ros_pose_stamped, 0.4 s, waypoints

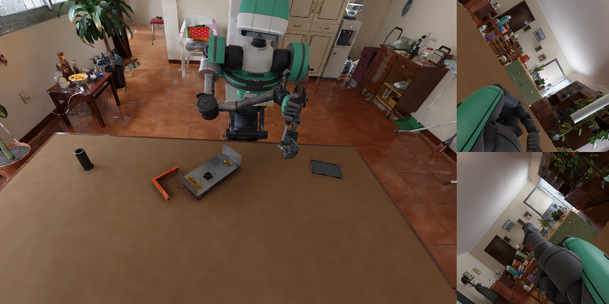R 488 155 1131, 70 71 10, 70 -70 12, 0, tips 65 95 80, 22 35 67, 5 32 58, -11 29 52, -27 35 66. L 452 114 897, 51 -84 19, -85 -53 -3, 0, tips 18 -39 106, 19 -51 108, 6 -44 71, -10 -41 63, -22 -39 57. Base. Camera 1157 -175 1515, -74 5 -68, 1 100 7
right_pose: {position: {x: 0.4880, y: 0.1553, z: 1.1309}, orientation: {x: -0.603, y: -0.298, z: -0.699, w: 0.244}}
right_gripper: {position: 0.0000}
right_thumb: {thumb_x: 0.0652, thumb_y: 0.0947, thumb_z: 0.0797}
right_index: {index_x: 0.0220, index_y: 0.0350, index_z: 0.0669}
right_middle: {middle_x: 0.0054, middle_y: 0.0317, middle_z: 0.0575}
right_ring: {ring_x: -0.0114, ring_y: 0.0290, ring_z: 0.0521}
right_little: {little_x: -0.0271, little_y: 0.0345, little_z: 0.0663}
left_pose: {position: {x: 0.4516, y: 0.1137, z: 0.8971}, orientation: {x: 0.550, y: -0.320, z: 0.678, w: 0.367}}
left_gripper: {position: 0.0000}
left_thumb: {thumb_x: 0.0177, thumb_y: -0.0385, thumb_z: 0.1062}
left_index: {index_x: 0.0192, index_y: -0.0514, index_z: 0.1075}
left_middle: {middle_x: 0.0064, middle_y: -0.0437, middle_z: 0.0706}
left_ring: {ring_x: -0.0098, ring_y: -0.0408, ring_z: 0.0629}
left_little: {little_x: -0.0216, little_y: -0.0395, little_z: 0.0568}
base: {forward: 0.0000, left: 0.0000, turn_left: 0.000}

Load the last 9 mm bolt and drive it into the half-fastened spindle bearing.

right_pose: {position: {x: 0.4879, y: 0.1542, z: 1.1110}, orientation: {x: -0.604, y: -0.297, z: -0.698, w: 0.243}}
right_thumb: {thumb_x: 0.0640, thumb_y: 0.0953, thumb_z: 0.0797}
right_index: {index_x: 0.0221, index_y: 0.0361, index_z: 0.0631}
right_middle: {middle_x: 0.0052, middle_y: 0.0349, middle_z: 0.0568}
right_ring: {ring_x: -0.0119, ring_y: 0.0310, ring_z: 0.0498}
right_little: {little_x: -0.0270, little_y: 0.0364, little_z: 0.0631}
left_pose: {position: {x: 0.4519, y: 0.1043, z: 0.8999}, orientation: {x: 0.529, y: -0.328, z: 0.688, w: 0.373}}
left_thumb: {thumb_x: 0.0178, thumb_y: -0.0398, thumb_z: 0.1052}
left_index: {index_x: 0.0193, index_y: -0.0500, index_z: 0.1070}
left_middle: {middle_x: 0.0063, middle_y: -0.0438, middle_z: 0.0708}
left_ring: {ring_x: -0.0099, ring_y: -0.0403, ring_z: 0.0618}
left_little: {little_x: -0.0212, little_y: -0.0392, little_z: 0.0562}
base: {forward: 0.0001, left: 0.0001, turn_left: 0.000}
